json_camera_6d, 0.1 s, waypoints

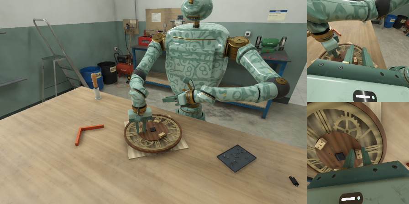R -63 144 821, 2 86 50, -97 13 -19, 22. L 67 -13 815, -81 8 58, 55 -26 79, 24. Base. Camera 578, -1 -87 -49
{"right": {"position": [-0.063, 0.144, 0.821], "rotation": [0.225, 0.486, -0.844, -0.974, 0.126, -0.187], "gripper": 0.022}, "left": {"position": [0.067, -0.013, 0.815], "rotation": [-0.219, -0.961, -0.169, 0.547, -0.264, 0.794], "gripper": 0.024}, "base": [0.000, 0.000, 0.000]}

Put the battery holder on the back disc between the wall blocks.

{"right": {"position": [-0.065, 0.116, 0.803], "rotation": [0.213, 0.492, -0.844, -0.977, 0.119, -0.178], "gripper": 0.022}, "left": {"position": [0.067, -0.013, 0.816], "rotation": [-0.219, -0.961, -0.169, 0.547, -0.264, 0.794], "gripper": 0.024}, "base": [0.000, 0.000, 0.000]}
